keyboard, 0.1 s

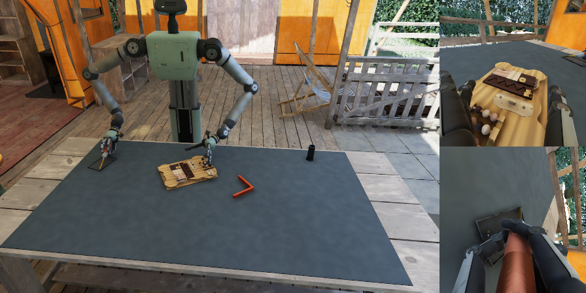R -706 934 1477, -15 58 -80, -40 -77 -49, 24, tips 0 -12 143, 23 -10 142, 0 30 147, -23 -3 145. L -147 893 1403, -70 21 -69, -70 0 71, 126, tips 0 76 145, 23 -102 130, 0 -74 147, -23 -102 129. Base. Camera 987, 0 52 86, 100 0 0

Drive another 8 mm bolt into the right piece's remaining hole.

R> d1 r1 e2 l3 x15
